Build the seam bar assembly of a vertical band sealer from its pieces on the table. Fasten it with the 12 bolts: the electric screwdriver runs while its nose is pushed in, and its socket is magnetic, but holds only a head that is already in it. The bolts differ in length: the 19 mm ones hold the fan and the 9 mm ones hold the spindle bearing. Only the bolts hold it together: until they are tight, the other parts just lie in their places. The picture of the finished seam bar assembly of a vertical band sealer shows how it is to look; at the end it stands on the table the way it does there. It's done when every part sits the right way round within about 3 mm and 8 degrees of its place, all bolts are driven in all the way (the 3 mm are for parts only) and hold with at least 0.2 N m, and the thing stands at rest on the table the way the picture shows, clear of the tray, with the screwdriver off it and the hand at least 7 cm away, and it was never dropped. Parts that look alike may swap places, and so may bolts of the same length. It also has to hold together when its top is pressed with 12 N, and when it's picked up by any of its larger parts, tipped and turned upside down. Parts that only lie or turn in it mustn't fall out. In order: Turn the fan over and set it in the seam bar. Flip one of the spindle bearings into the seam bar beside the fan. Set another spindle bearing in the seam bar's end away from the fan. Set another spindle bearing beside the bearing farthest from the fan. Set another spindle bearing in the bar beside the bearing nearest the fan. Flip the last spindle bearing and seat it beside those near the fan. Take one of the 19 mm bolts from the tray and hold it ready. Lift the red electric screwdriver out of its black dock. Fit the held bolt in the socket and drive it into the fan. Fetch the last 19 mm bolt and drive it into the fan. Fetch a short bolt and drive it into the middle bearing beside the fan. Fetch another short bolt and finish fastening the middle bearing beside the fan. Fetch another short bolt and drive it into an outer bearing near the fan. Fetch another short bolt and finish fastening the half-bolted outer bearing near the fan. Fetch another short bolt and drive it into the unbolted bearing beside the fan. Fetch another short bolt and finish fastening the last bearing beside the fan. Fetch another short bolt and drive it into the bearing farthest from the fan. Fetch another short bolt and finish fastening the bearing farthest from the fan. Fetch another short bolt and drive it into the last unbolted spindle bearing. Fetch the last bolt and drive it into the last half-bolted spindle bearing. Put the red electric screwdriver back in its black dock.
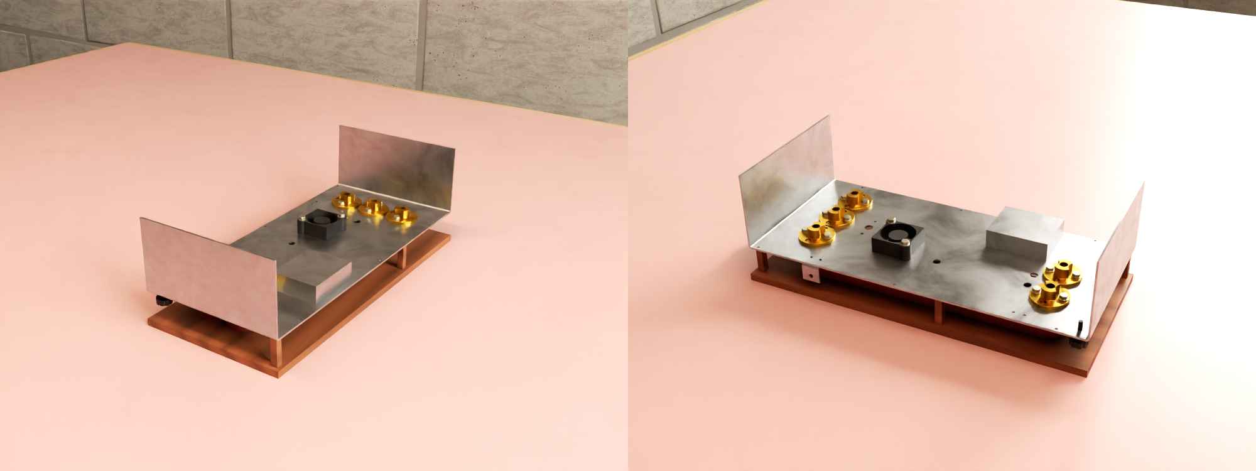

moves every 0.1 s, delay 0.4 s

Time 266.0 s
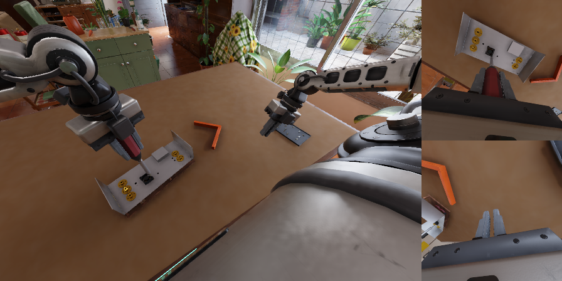C551 R554607347462591485592539502009e608524300 L450576302500600500554500584028e397520253 E467550

R533512520502525486500
R522513513502516491500
R513512508502508496500
R505508504501503498500
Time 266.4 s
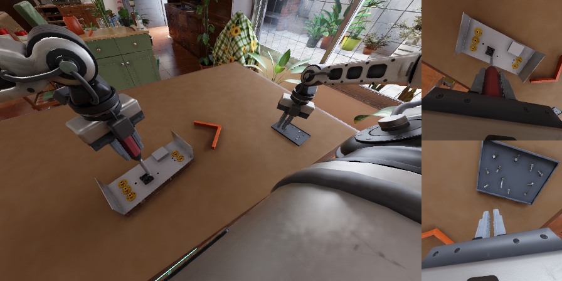C551 R576610359489599496586508450009e608524301 L450576302500600500554500584028e397520253 E467550

R501503501
hold
hold
hold
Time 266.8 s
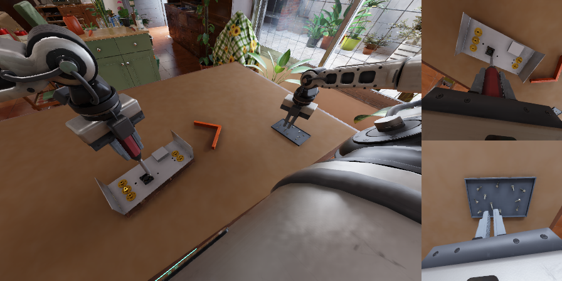C551 R585615364500600499575500434009e607527304 L450576302500600500554500584028e397520253 E467550

hold
hold
hold
hold
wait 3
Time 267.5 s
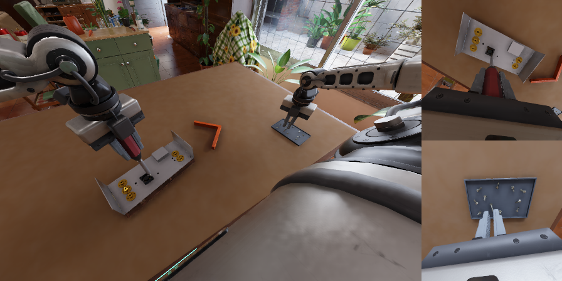C551 R585615364500600499575499434009e606528304 L450576302500600500554500584028e397520253 E467550

hold
hold
hold
hold
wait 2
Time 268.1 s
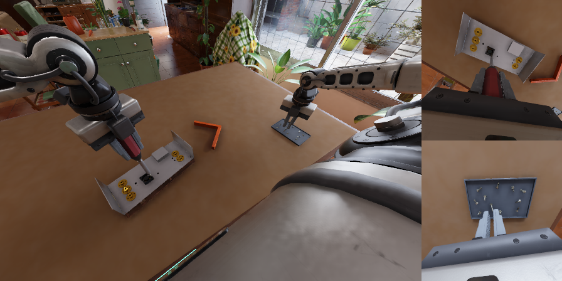C551 R585615364500600499575499434009e606528304 L450576302500600500554500584028e397520253 E467550

hold
hold
hold
hold
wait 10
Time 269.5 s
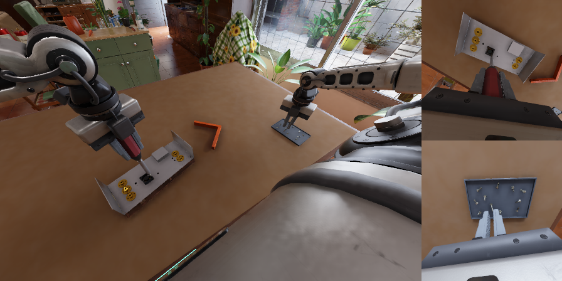C551 R585615364500600499575499434009e606528304 L450576302500600500554500584028e397520253 E467550

hold
hold
hold
hold
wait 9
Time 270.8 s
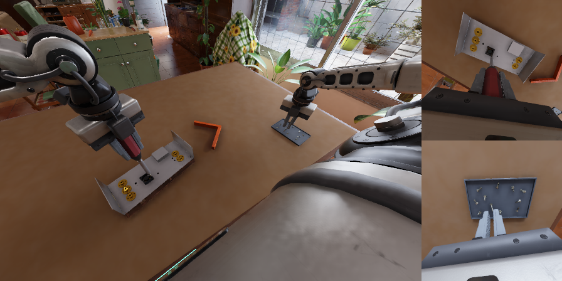C551 R585615364500600499575499434009e606528304 L450576302500600500554500584028e397520253 E467550

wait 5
R500501500500502500500 L500500500
R500502500500504500500 L499501500
R500504500500506501500 L499503500
R500506500500507501500 L499504500
R500508500500508500500 L500504500
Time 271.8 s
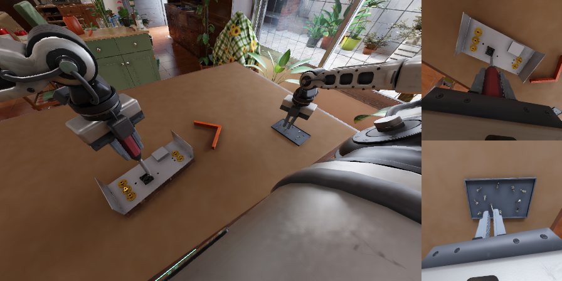C551 R585615364500600499575499434009e606528304 L450576302500600500554500584028e397520253 E467550

R500510500500507500500 L500503500
R501509499500505500500 L500503500
R501508499 L500503500
R500506500 L500502499
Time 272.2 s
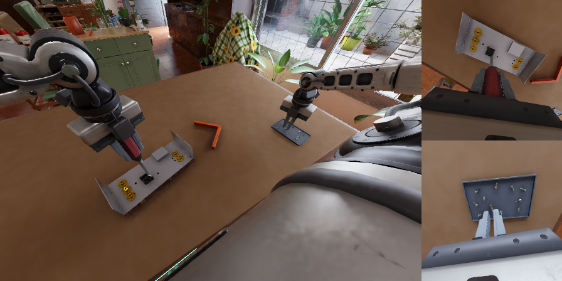C551 R585617365499600499569500428009e606528304 L450577302500600500554500584028e397520253 E467550

R500504501 L500501499
L500501500
R500501500501500500491
hold
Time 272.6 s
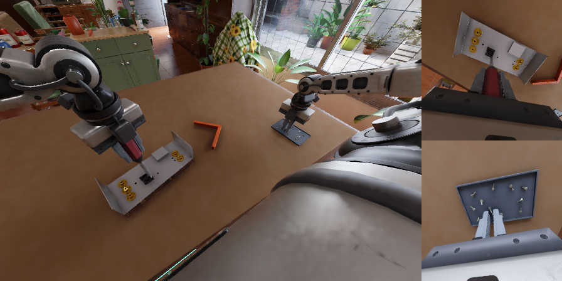C551 R585620364499600499563500423009e606530305 L450579302500600500554500584028e397521253 E467550

hold
hold
hold
hold
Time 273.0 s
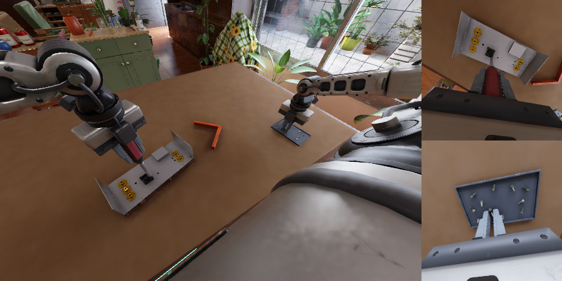C551 R585621365499600500563500423001e606530305 L450580302500600500554500584028e397522253 E467550

hold
hold
hold
Le499512501
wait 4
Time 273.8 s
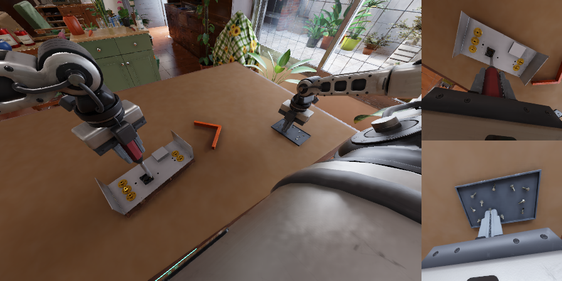C551 R585621365500600500563500423001e606530305 L450580302500600500554500584028e397522253 E467550

L500499500
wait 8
L500500500
L500501500
L500502500
L500503501
L500504501
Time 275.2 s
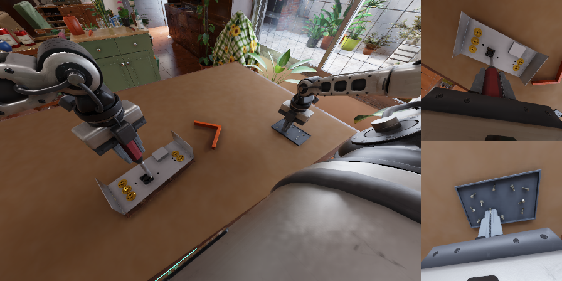C551 R585621365500600500563500423001e606530305 L450580302500600500554500584028e396525254 E467550

L500503500
L500502500
L500501500
L501501500
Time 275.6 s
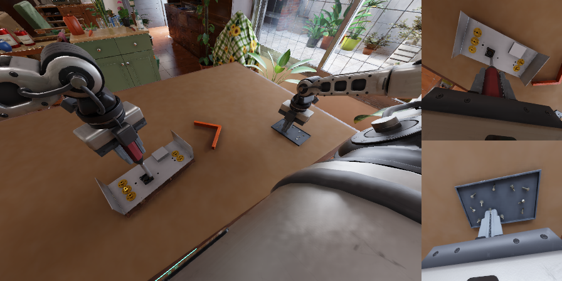C551 R585621365500600500563500423001e606530305 L450581302500600500554500584028e396525254 E467550

hold
hold
hold
hold
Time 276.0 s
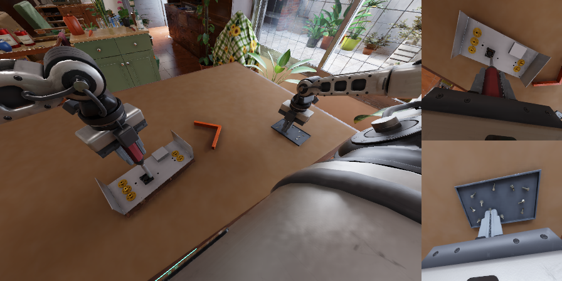C551 R585621365500600500563500423001e606530305 L450582302500600500554500584028e396526254 E467550

Le499506500
L500502500
L500503500
L500504500
L500506500
L500506500
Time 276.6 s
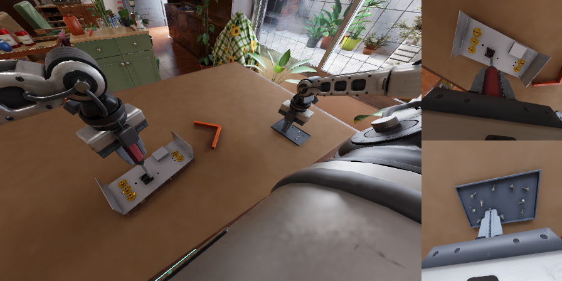C551 R585622365500600500563500423001e605530306 L450582302499600500554500584028e396527254 E467550

L500506500
L500506500
hold
L499506501
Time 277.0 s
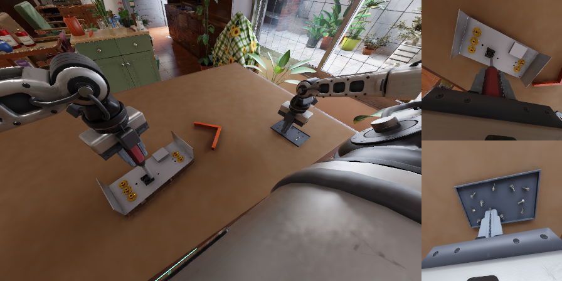C551 R585623365500600500563500423001e605531306 L450584302500600500554500584028e396529254 E467550

hold
L500507501
hold
hold
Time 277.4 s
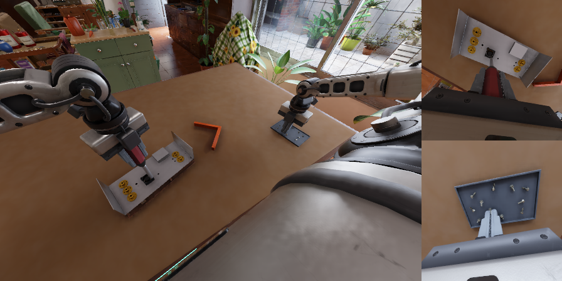C551 R585623365499600500563501423001e605531306 L450584302500600500554500584028e396529254 E467550

hold
hold
hold
hold
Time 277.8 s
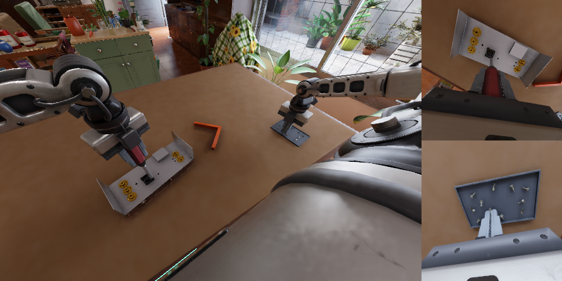C551 R585623365499600500563501423001e605531306 L450585303499600500554501584028e396529255 E467550

hold
hold
hold
hold
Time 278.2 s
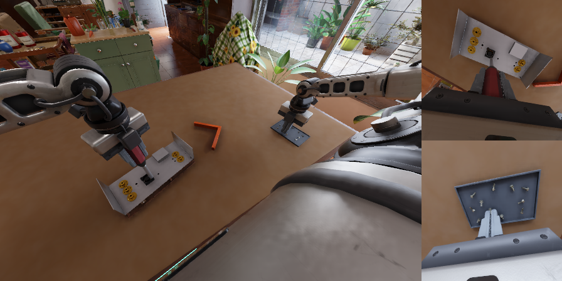C551 R585623365500600500563500423001e605531306 L450585303499600500554501584028e396529255 E467550

R499499500
R499497500
R497493499499498501500
R491489496499494503500
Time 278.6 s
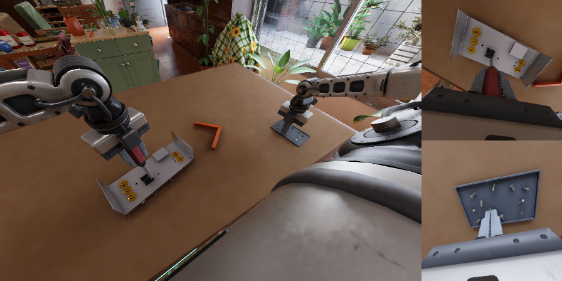C551 R585623365499600500563500423001e605531306 L450585303499600500554501584028e396529255 E467550

R481486494498487506500
R469484491498479511500
R458486487498472515500
R450491482499466518500
